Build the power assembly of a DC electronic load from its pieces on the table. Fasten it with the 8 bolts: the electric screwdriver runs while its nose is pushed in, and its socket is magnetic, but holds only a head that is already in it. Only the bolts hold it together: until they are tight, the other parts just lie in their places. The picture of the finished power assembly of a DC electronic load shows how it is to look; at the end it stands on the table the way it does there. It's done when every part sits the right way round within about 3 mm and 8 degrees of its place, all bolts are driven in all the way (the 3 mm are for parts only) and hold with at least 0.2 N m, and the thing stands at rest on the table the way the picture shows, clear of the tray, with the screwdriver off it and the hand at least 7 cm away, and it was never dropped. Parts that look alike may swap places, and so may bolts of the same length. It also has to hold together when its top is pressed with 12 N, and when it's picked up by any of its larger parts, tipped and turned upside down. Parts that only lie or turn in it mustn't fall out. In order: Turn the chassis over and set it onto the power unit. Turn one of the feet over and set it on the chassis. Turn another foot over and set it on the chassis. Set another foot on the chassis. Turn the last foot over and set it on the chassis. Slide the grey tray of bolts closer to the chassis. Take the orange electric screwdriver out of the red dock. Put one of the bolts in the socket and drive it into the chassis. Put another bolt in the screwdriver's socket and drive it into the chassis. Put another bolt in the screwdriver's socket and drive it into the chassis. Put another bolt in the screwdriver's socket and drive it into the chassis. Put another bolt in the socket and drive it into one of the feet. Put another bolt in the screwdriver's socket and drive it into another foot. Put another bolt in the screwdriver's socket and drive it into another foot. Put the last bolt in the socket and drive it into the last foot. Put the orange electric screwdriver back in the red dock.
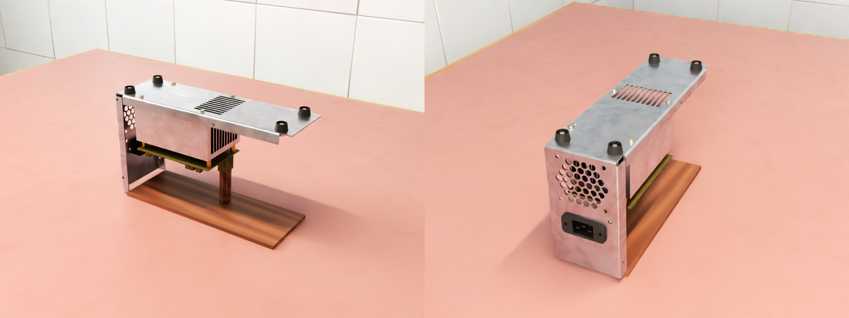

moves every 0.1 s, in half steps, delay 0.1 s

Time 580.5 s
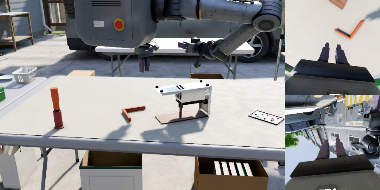C520 R548573637441500581419500441024e612526520 L498607624499600500419499441024e457502672

hold
hold
hold
hold
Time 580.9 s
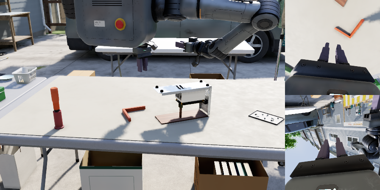C520 R547573639440500580420499440024e614526527 L496607625499600500420499440024e453502673

hold
hold
hold
hold
hold
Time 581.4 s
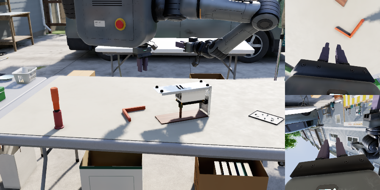C520 R547573639440500580420500440024e614526527 L496607626499600500420499440024e453502673

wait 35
R500500500500500500503
R507506496499500498500
R518512492495500497500
R535522486489500493500
R551534480483498487497
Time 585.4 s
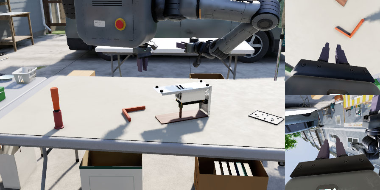C520 R549574638440502580420500440024e613526526 L496607626499600500420499440024e453502673

R567544474479498484500
R578552469476498481493
R583556466474498479500
R583554466474498479500
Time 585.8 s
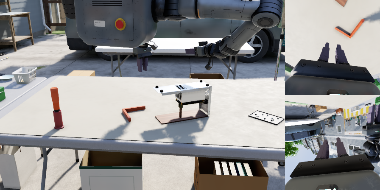C520 R563584633440521577421499439027e610522516 L496607626499600500420499440024e453502673

R581554465474496481500
R581556467474496481500
R581556467474498479500
R577556466474498479497
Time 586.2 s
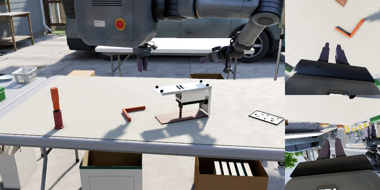C520 R581596625443544569422499437020e608520512 L496607626499600500420499440024e453502673

R579556465474498479500
R583554466474498479500
R586552464474498479500
R586554462476498479500
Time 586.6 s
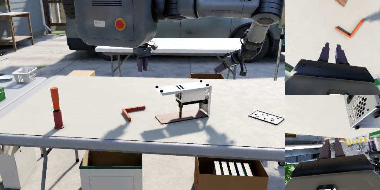C520 R599608617451565558423499436017e610520515 L496607626499600500420499440024e453502673

R586554462476498479500
R588554465474498479497
R586552464475498477507
R584552464475498477500
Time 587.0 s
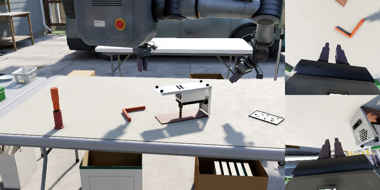C520 R619620609462581544424499435017e612522522 L496607626499600500420499440024e453502673

R584552462475498477500
R588550463475498477505e513512553
R590550463475498477500
R590550465475498477500
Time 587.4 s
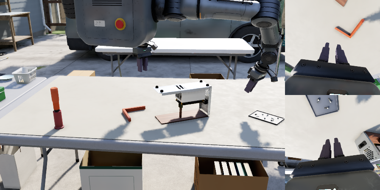C520 R638631600476593527425499434014e615525532 L496607626499600500420499440024e453502673

R586552462477498478500e506520564
R584552464477498478500
R574550470480498480500
R558552476484498483500
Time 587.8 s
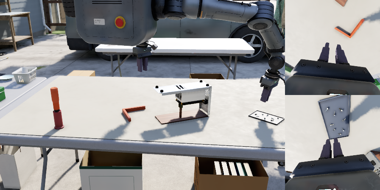C520 R657642592491599509426499433012e616530546 L496607626499600500420499440024e454502673

R538550481488498489500e495532544
R521546491494500492500
R511532497
R504522499
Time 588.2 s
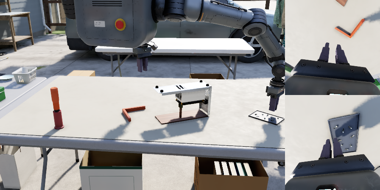C520 R666653588499600500427499432012e615538556 L496607626499600500420499440024e453502673

R502514501
hold
hold
hold
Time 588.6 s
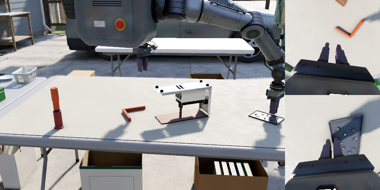C520 R667656588500600500426500432012e614540558 L496607626499600500420499440024e453502673

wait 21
R500502500
R500508500
R500512500
R500514500
R500512500
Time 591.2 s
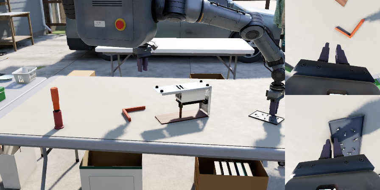C520 R667658588500600500426500432012e613541559 L496607626499600500420499440024e453502673

R500510500
R500506500
hold
hold
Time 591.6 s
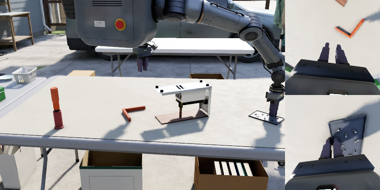C520 R667660588500600500426500432012e613543560 L496607626499600500420499440024e453502673

R500502500500500500488
hold
hold
hold
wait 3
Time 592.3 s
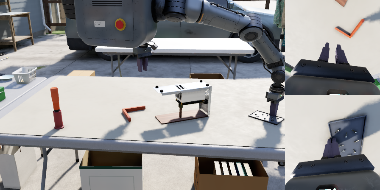C520 R667660588500600500427500432003e613543560 L496607626499600500420499440024e453502673

R500502500500500500500
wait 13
R498502499
R496502499
R493502496
R489502493
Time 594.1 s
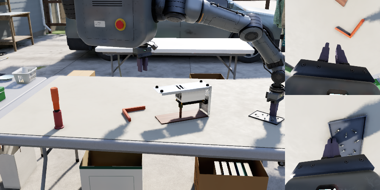C520 R667660588500600500427500432003e613543560 L496607626499600500420499440024e453502673

R484502490
R477502484
R470502480
R467502477
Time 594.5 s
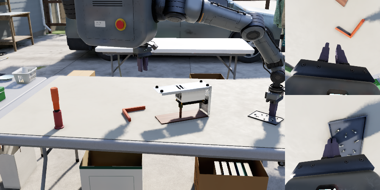C520 R665660587501600501427501432003e614541556 L497607626499600500420499440024e453502673

R463502476
R459504473
R458504472
R452504469
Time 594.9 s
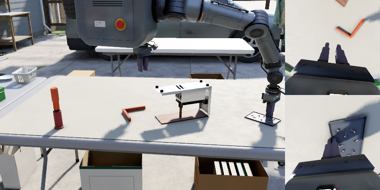C520 R660660584502600501427502432003e615538549 L497607626499600500420499440024e453502673

R452504469
R456504470
R454504470
R454504470
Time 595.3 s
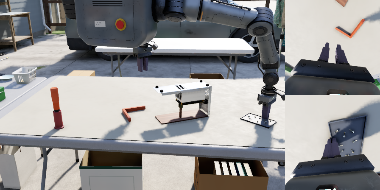C520 R651660578501600501426501432003e615534540 L497607626499600500420499440024e453502673

R454504470
R454504470
R452506469
R454506470
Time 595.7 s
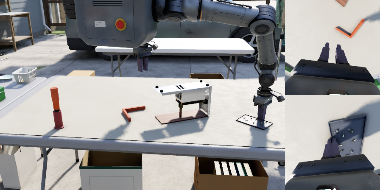C520 R645659575501600501426501432003e615532536 L497607626499600500420499440024e453502673

R450506469
R452506469
R450506469
R451508467
